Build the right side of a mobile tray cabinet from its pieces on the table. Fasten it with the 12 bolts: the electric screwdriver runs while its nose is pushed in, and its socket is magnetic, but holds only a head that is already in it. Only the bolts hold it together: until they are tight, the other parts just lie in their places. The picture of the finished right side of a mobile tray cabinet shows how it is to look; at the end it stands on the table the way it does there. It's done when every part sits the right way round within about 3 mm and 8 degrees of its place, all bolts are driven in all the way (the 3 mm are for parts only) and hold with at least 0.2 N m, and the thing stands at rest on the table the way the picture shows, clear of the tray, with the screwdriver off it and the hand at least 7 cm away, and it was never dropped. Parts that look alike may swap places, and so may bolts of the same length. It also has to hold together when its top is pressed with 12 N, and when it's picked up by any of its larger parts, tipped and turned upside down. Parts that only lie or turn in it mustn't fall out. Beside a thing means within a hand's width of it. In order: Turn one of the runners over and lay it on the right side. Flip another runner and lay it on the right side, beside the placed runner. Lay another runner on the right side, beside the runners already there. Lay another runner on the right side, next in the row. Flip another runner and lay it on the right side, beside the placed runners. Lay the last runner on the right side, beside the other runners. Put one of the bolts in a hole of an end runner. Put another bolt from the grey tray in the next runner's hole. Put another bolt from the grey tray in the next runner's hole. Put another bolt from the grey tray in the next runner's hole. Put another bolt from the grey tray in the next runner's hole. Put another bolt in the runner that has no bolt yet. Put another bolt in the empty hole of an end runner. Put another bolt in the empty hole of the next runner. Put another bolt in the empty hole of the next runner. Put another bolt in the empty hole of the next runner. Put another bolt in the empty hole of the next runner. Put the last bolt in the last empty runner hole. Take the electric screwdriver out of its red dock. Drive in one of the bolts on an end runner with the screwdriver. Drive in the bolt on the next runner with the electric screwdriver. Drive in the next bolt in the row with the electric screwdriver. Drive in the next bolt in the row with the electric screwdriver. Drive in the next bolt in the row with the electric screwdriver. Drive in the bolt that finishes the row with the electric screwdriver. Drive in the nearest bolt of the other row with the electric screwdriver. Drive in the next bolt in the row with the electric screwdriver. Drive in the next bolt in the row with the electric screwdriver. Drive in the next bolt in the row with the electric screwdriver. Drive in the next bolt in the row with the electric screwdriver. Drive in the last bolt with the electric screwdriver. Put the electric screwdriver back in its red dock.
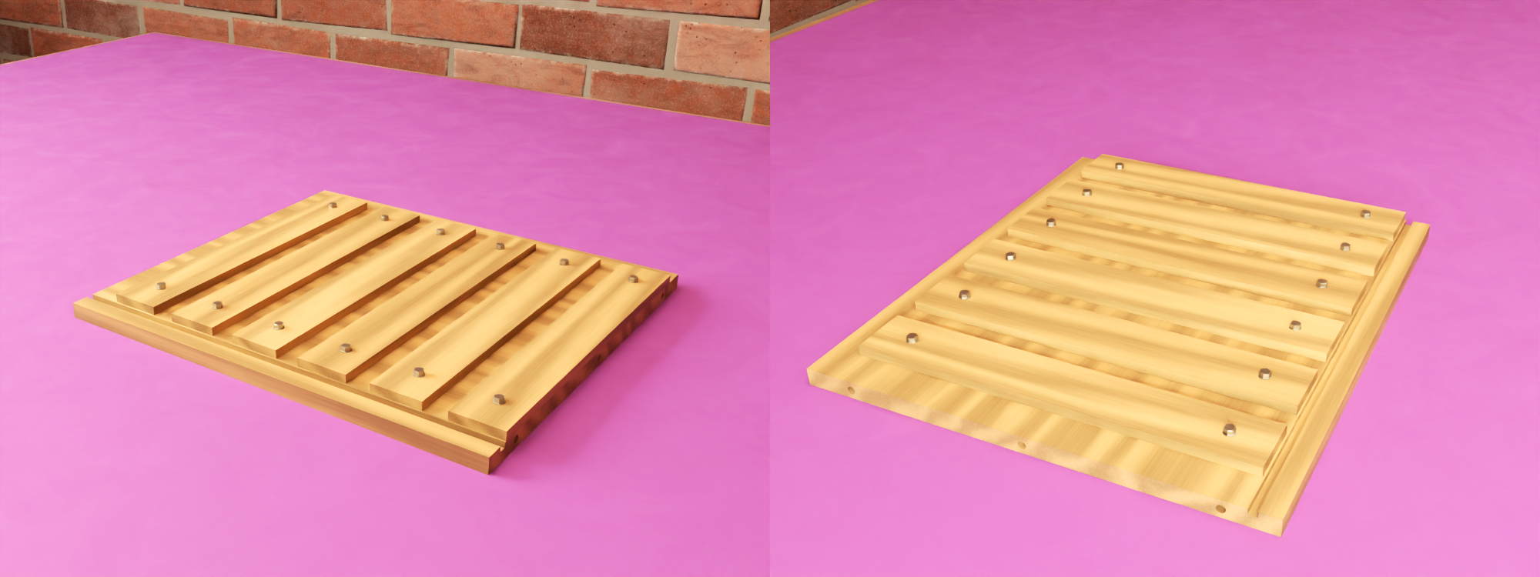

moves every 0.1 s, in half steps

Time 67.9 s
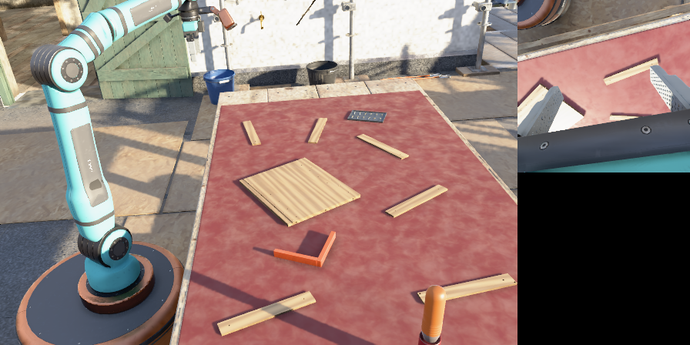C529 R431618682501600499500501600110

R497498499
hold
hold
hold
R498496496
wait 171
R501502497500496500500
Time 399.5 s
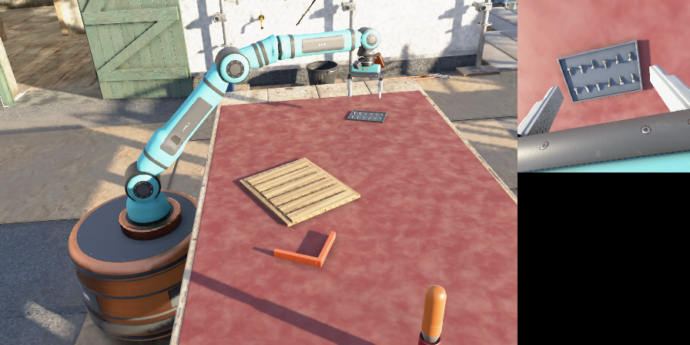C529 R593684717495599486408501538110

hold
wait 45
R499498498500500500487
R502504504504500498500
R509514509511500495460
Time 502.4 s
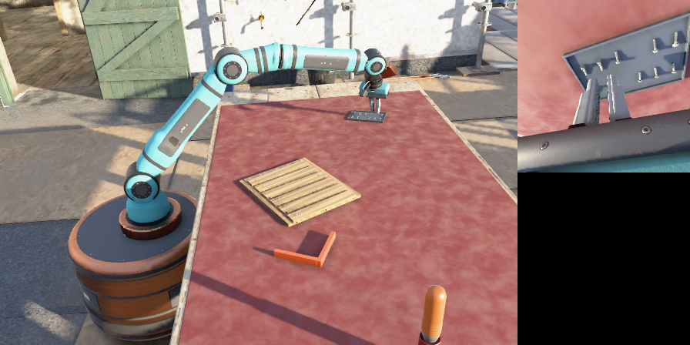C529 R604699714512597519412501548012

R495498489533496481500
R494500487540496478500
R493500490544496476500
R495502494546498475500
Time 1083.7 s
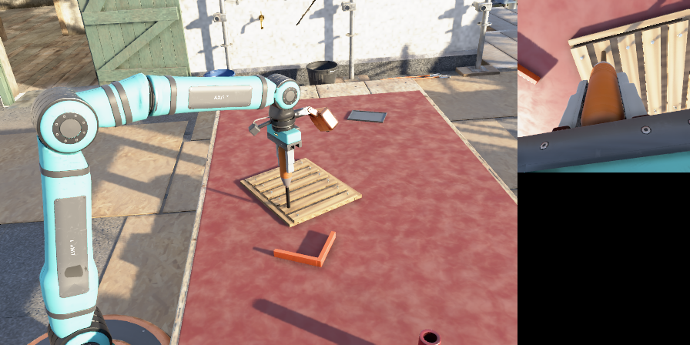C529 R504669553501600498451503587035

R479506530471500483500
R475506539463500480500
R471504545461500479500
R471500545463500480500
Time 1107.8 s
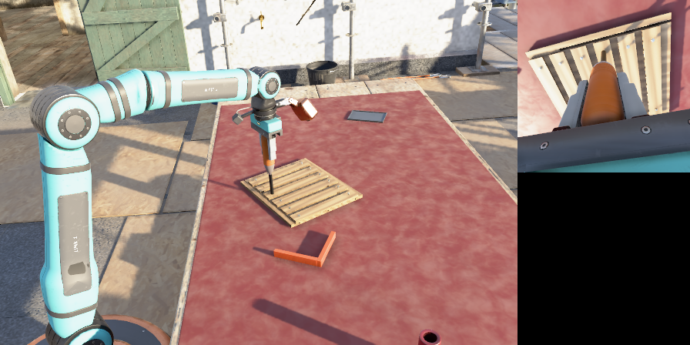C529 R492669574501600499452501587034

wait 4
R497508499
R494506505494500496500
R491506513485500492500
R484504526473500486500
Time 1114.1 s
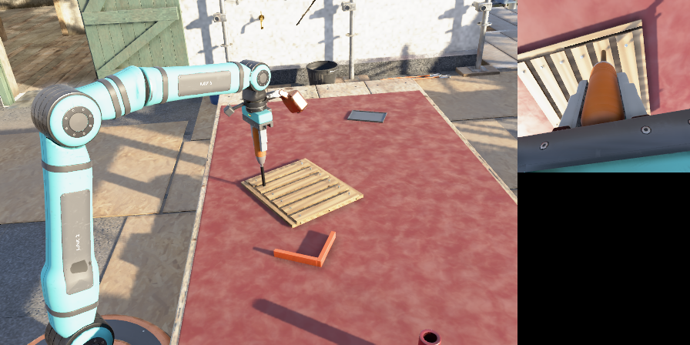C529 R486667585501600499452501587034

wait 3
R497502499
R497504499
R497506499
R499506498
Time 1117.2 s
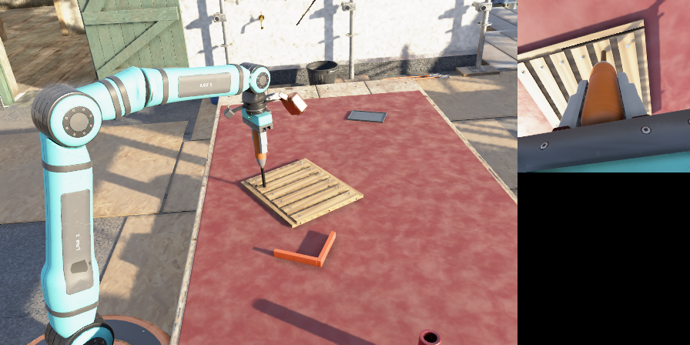C529 R486669585502600498452502587034

R497508499
hold
R497510499
hold
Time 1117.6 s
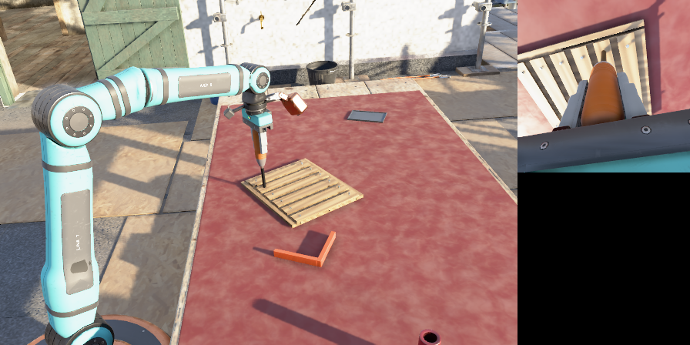C529 R486669585502600498452502587034

hold
hold
hold
hold
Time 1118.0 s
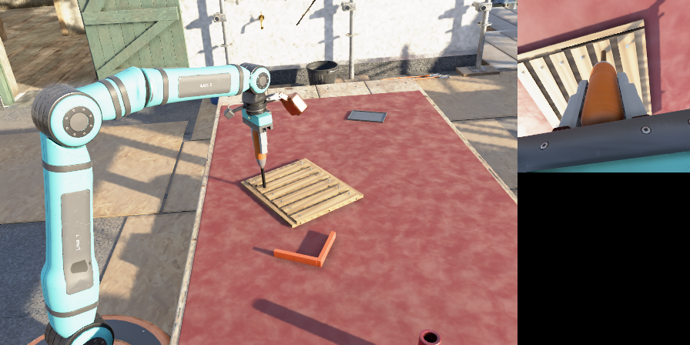C529 R486669585502600498452502587034

hold
hold
hold
R497508499
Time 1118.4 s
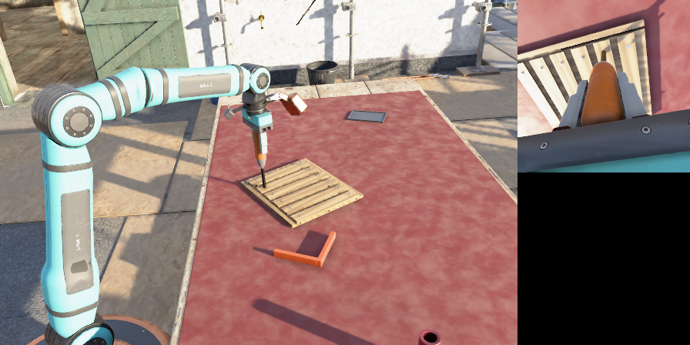C529 R486669585502600498452502587034

R497510499
hold
hold
hold
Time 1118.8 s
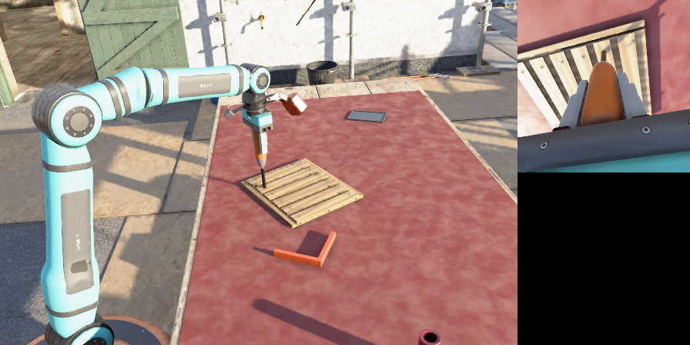C529 R486669585502600498451503587034

hold
hold
hold
hold
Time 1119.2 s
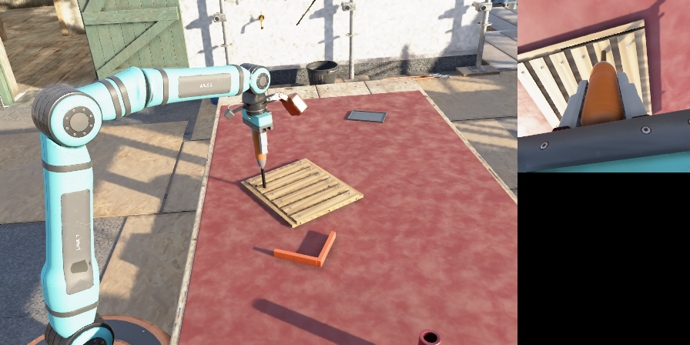C529 R486669585502600498452503587034

hold
hold
hold
hold
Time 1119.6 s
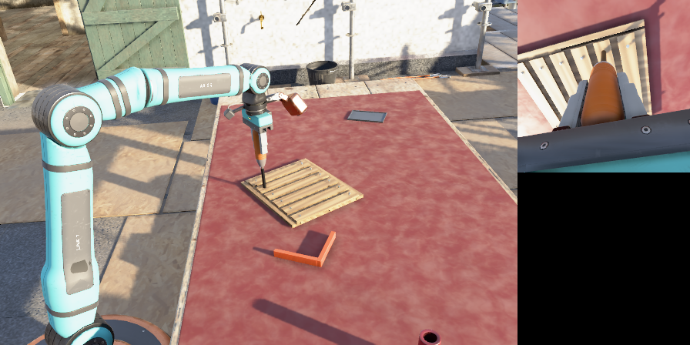C529 R486669585502600498452503587034

hold
hold
hold
hold
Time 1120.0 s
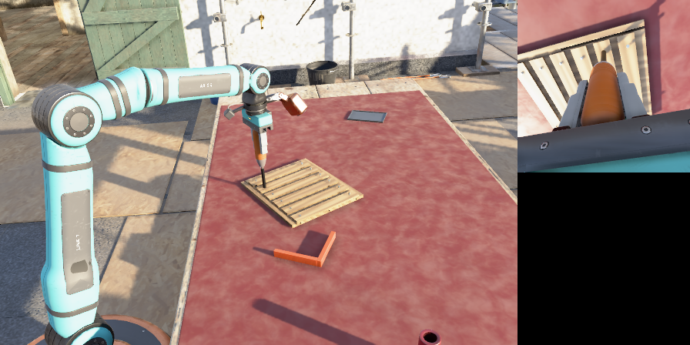C529 R486669585502600498452503587034

hold
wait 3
R495508503498500501500
R492506511492500497500
R484506521482500491500
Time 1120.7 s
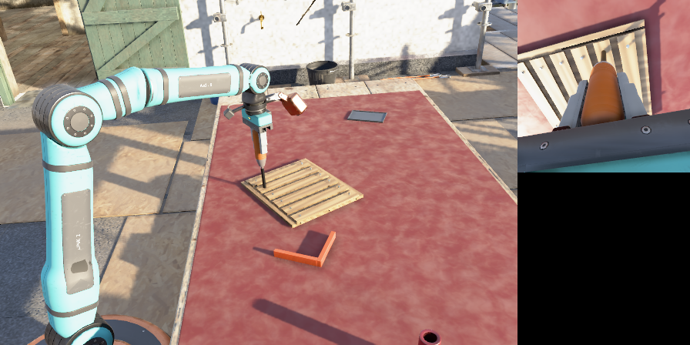C529 R486669585503600497451504587034

R477506534472500485500
R472506543466500481500
R472506547463500480500
R475502544467500483500
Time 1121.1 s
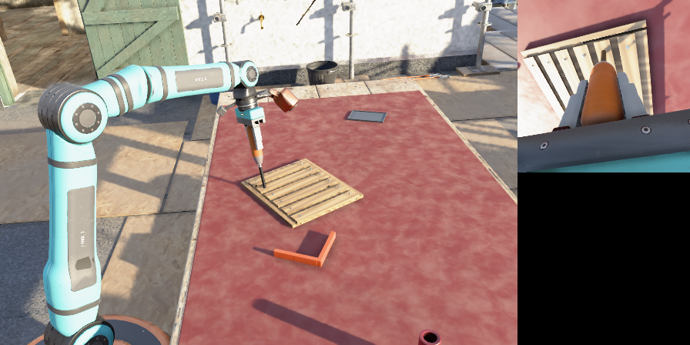C529 R482670591513597479453525585034

R478494537473500486500
R485482528488500493500
R490468521502500499500
R495460509514500506500
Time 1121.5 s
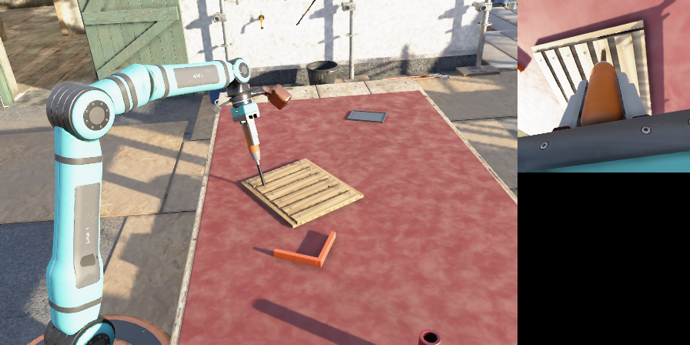C529 R480669596518593468455536581034

R500460504527500514500
R504470498536500518500
R507480496539500521500
R508490498538500519500
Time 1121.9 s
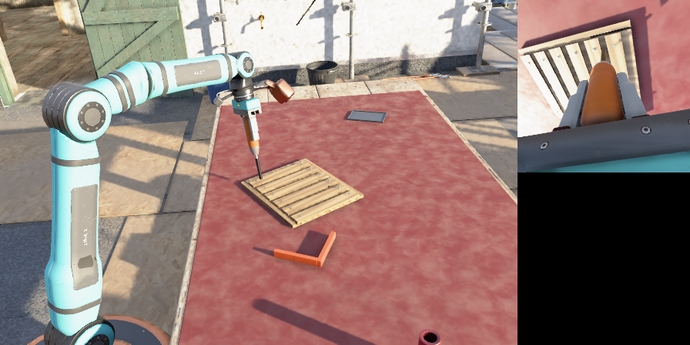C529 R480664597510598484452519586034

R508496498530500516500
R505498497521500512500
R501496497514500506500
R499496498
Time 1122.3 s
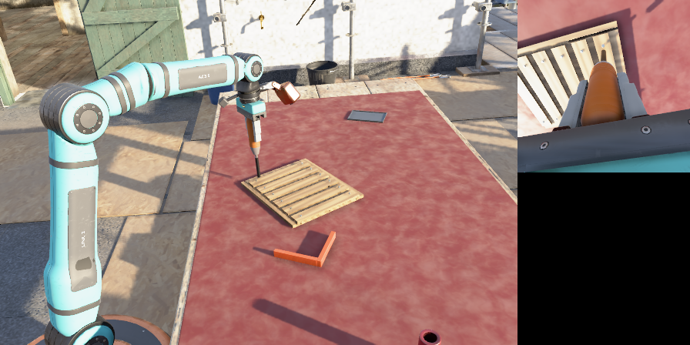C529 R481665597502600498451503587034

hold
hold
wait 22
R496494497
R492496493
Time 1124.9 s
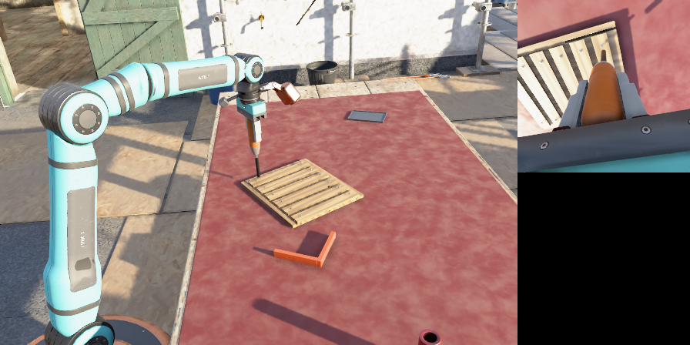C529 R481665597502600499451502587034

R485498487
R482500486
R485502487
R489504492
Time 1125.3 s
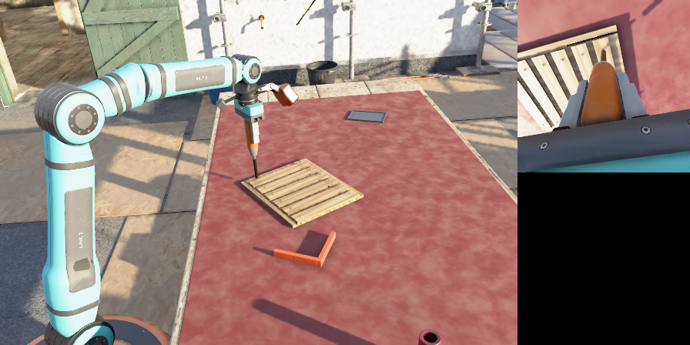C529 R479665595502600499451502587034

R495504494
R498502496
R499502498
R501500497
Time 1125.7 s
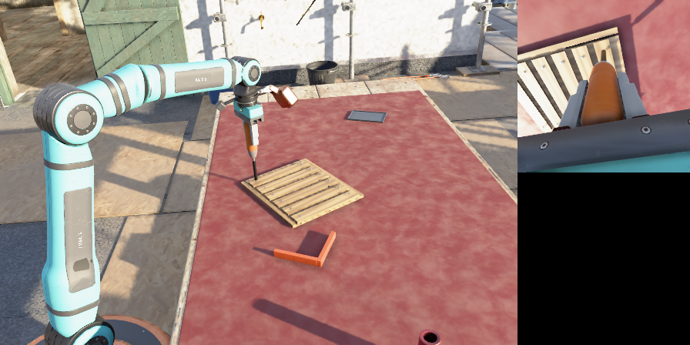C529 R479667595502600499451502587034

R499500498
hold
hold
hold
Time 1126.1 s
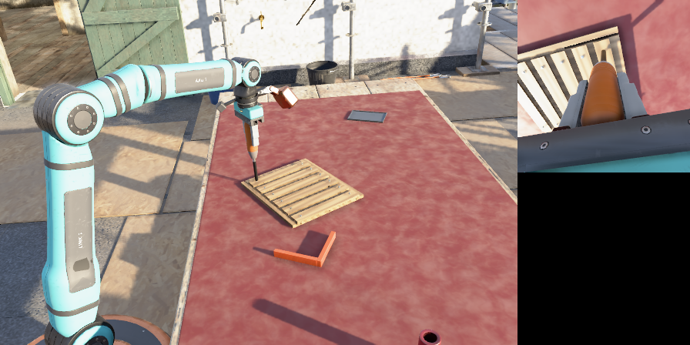C529 R479667595502600499451502587034

hold
R499496498501500502500
hold
hold
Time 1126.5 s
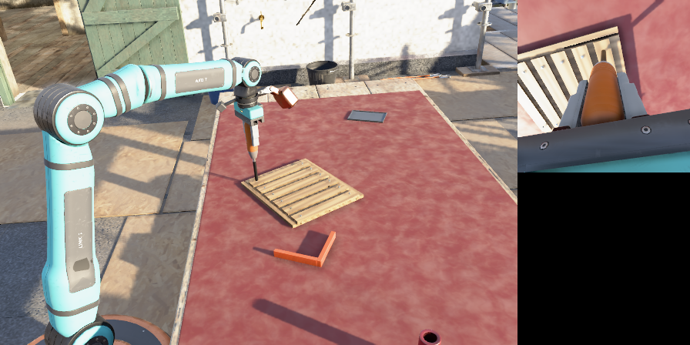C529 R479667595502600499451502587034

hold
hold
hold
hold
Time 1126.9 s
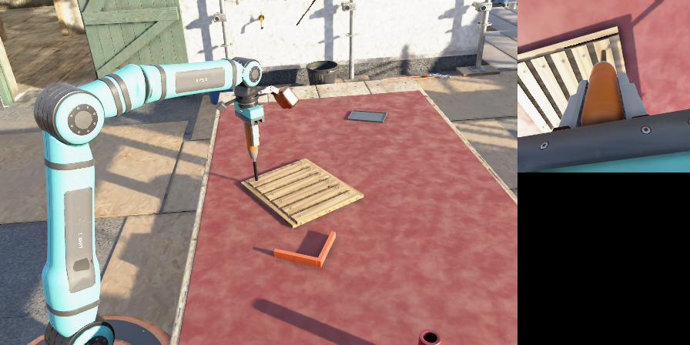C529 R480667595502600499451501587034

hold
R496502497
R496504497
R496506497
R497506499
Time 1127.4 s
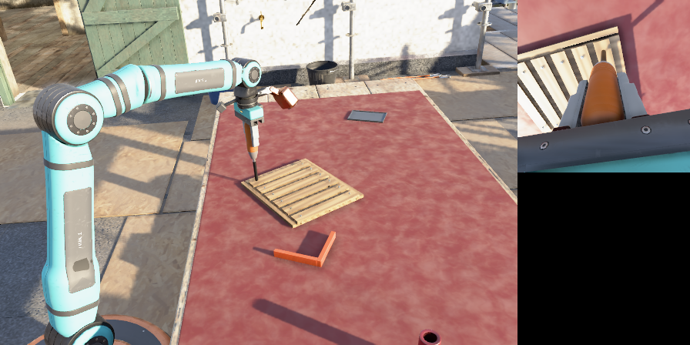C529 R479667595502600500451501587034

R497506499
R497506499
R497508499
hold
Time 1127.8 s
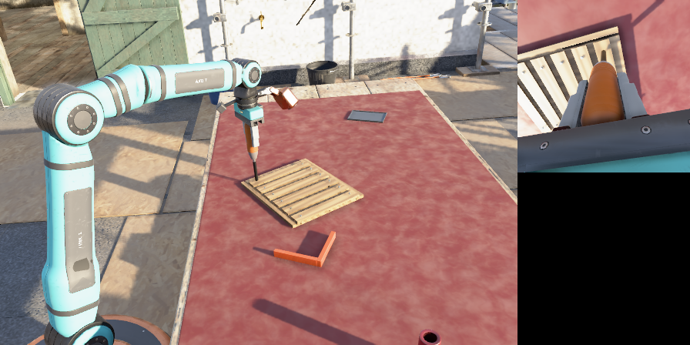C529 R479668595502600499451502587034

hold
R497506499
R497508499
hold
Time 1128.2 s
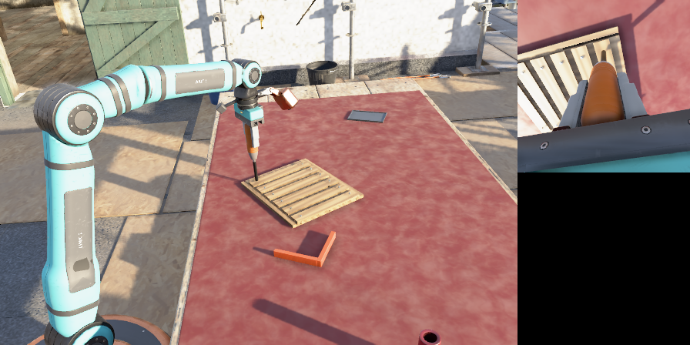C529 R479668595502600499451502587034

hold
hold
hold
hold
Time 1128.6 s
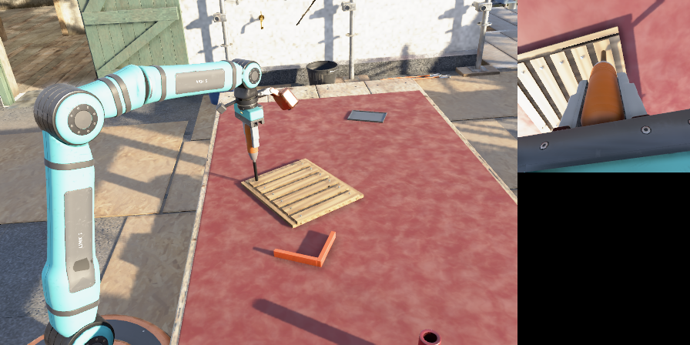C529 R479668595502600499451502587034

hold
hold
hold
hold
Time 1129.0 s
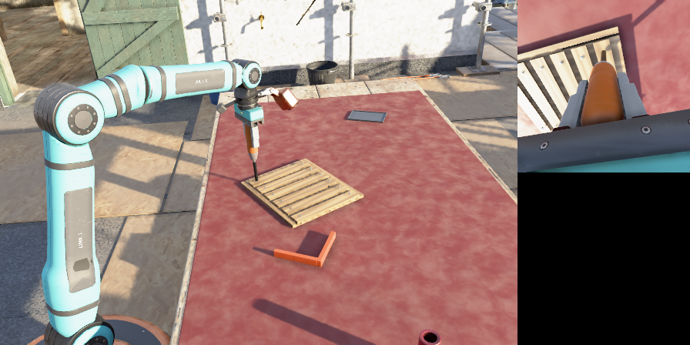C529 R479668595502600499451502587034

hold
hold
hold
R496506497
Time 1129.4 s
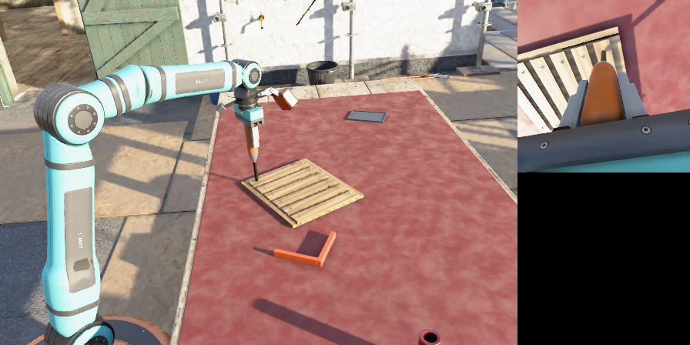C529 R479669595502600499451502587034

R496508497
hold
hold
R497508499
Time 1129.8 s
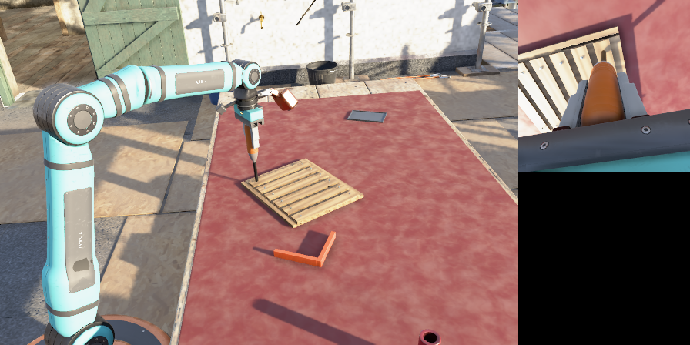C529 R479669595502600499451502587034

hold
hold
hold
R497508499
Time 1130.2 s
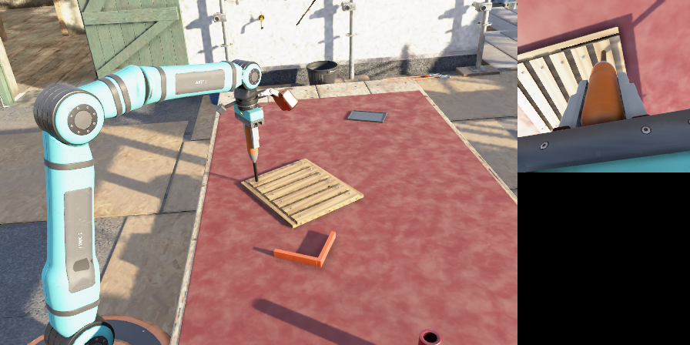C529 R479669595502600499451502587034

hold
hold
R496508497
hold
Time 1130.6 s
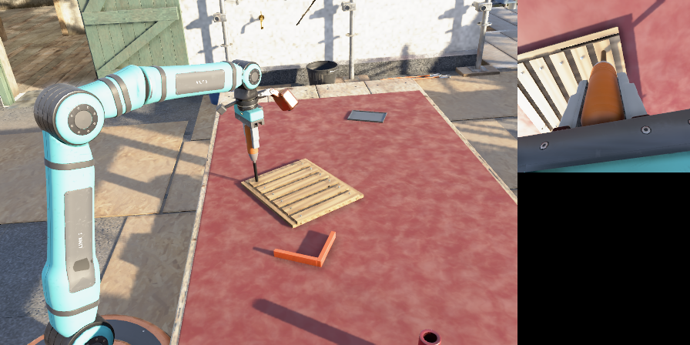C529 R479669595502600499451502587034

hold
R497508499
hold
R497508499
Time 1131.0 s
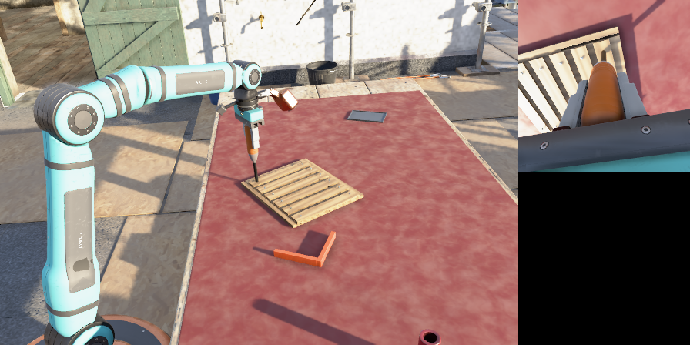C529 R479669595502600499451502587034

hold
hold
hold
hold
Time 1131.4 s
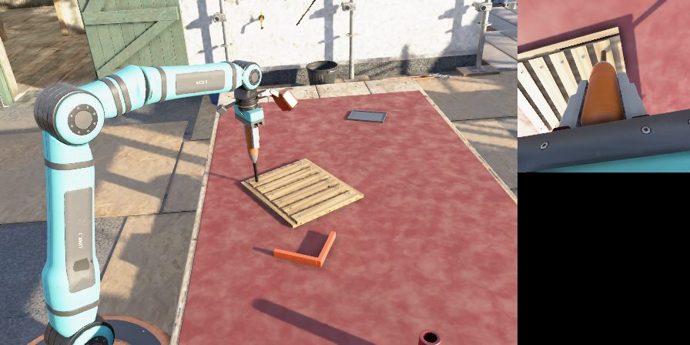C529 R479669595502600499451502587034

hold
hold
hold
hold
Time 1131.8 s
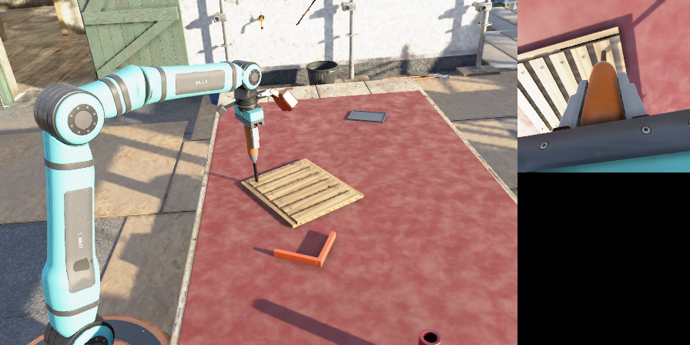C529 R479669595502600499451502587034

hold
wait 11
R495508503497500499500
R492506511489500496500
R485506523479500490500
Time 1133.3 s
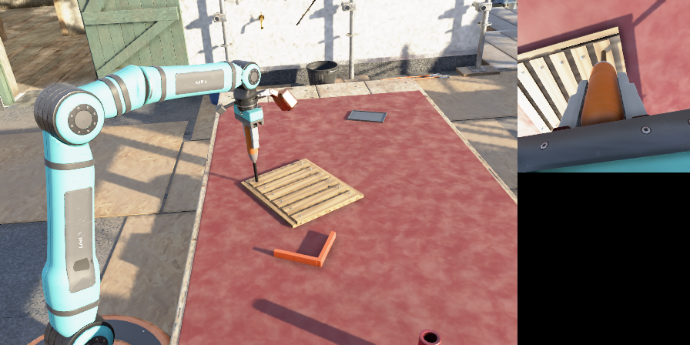C529 R479669595503600498451504587034

R477504536468500485500
R473504545462500481500
R468504549459502480500
R471500545464502482500
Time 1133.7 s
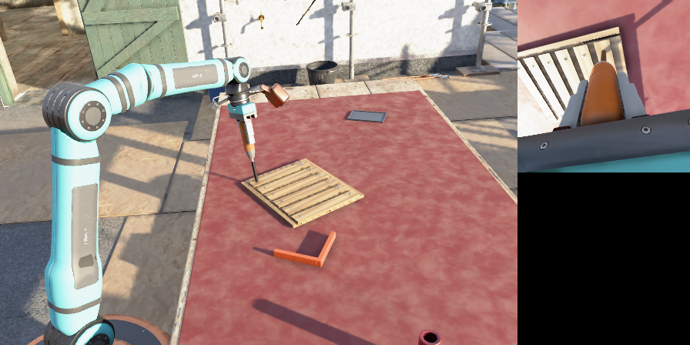C529 R476669602513597478453525584034

R477486538475502486500
R497474530490500494500
R535464525503500501500
R578464526512500507500
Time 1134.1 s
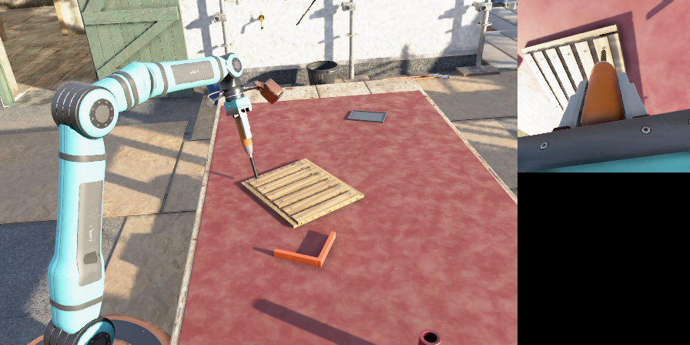C529 R475667607519593469455536582034

R613472531521500512500
R637476533527500514500
R646480535529500513500
R647484537529500514500
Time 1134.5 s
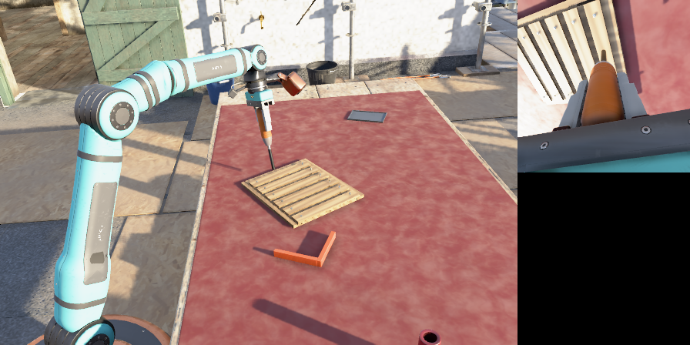C529 R494664613511597480453523585034

R645492536529500514500
R631498531527500514500
R607498523523500511500
R576498518517500507500
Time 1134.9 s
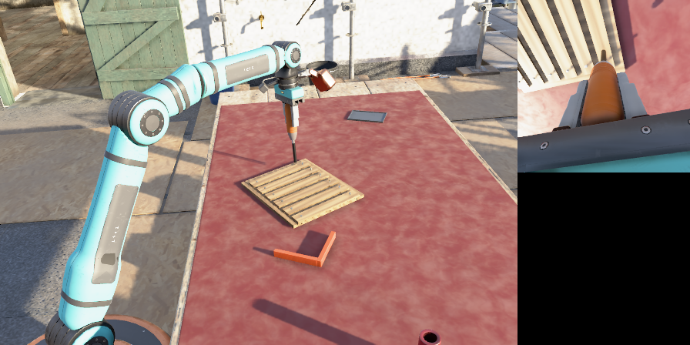C529 R515664618503600495452506587034

R547496510
R523496506
R510498502503500501500
hold
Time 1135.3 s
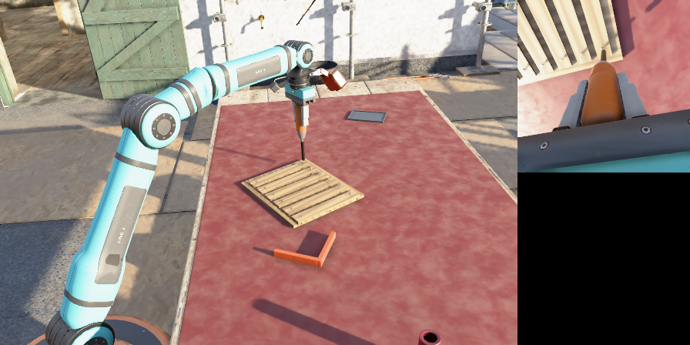C529 R521664620501600499452502588034

hold
hold
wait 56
R497496495
R493498490
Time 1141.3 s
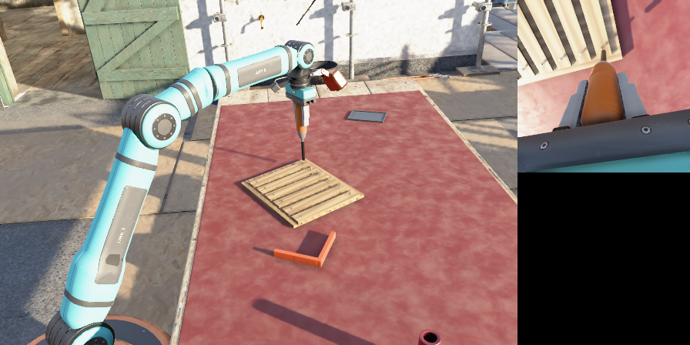C529 R521665620501600499452501588034

R491500487
R489502487
R493504490
R496506496
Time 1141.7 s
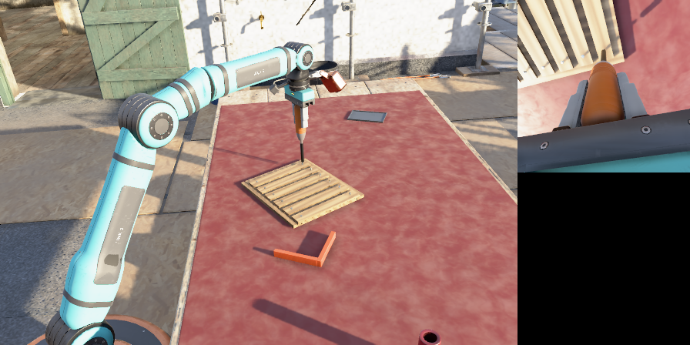C529 R520666618501600499452501588034

hold
R498502501
hold
R497502499
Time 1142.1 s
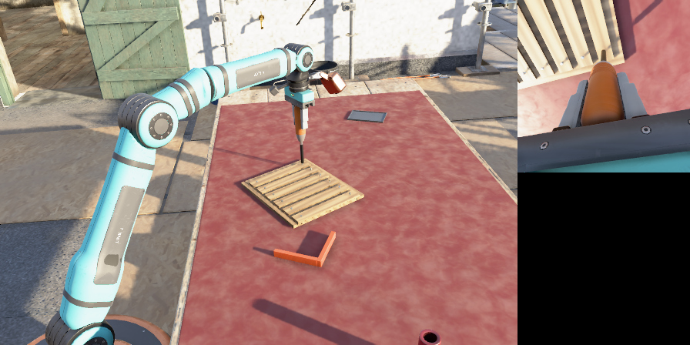C529 R520666618501600499452501588034

hold
hold
hold
hold
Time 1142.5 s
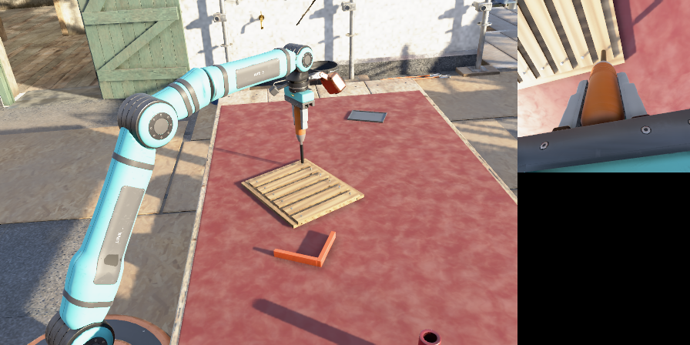C529 R520667618501600499452501588034

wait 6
R499504498
R499508498
hold
R497508499
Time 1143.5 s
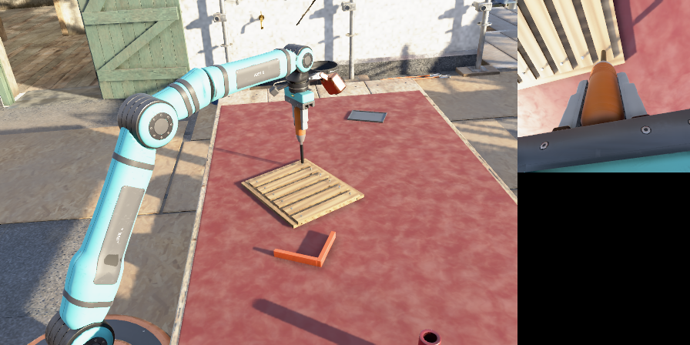C529 R520667618501600499452501588034

hold
R499508498
R499508498499500498500
hold
